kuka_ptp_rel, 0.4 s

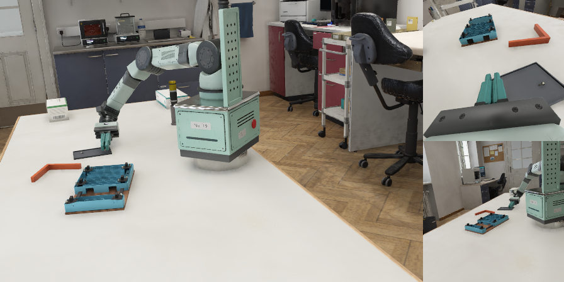R joints 17 90 21 52 24 86 38, 487 66 790, -49 76 -43, 84 54 0, 6. Camera -783 1411 1347, 48 -83 -30, -87 -48 -6

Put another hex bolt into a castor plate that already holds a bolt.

PTP_REL {A1 -2.00, A2 -13.81, A3 0.74, A4 22.06, A5 2.43, A6 -17.25, A7 1.07}
GRIP(0.0)
